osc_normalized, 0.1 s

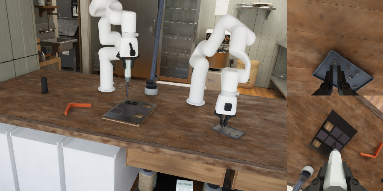R 384 -57 291, -1 1 -100, 54 -84 -1, 34. L 391 500 38, 7 1 -100, -13 99 0, 9. Camera 1652 373 604, -91 -24 -35, -27 96 5

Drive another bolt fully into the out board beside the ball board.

[0.000, 0.000, 0.000, 0.000, 0.000, 0.000, 1.00, 0.000, 0.001, -0.011, 0.000, 0.000, 0.000, 0.79]
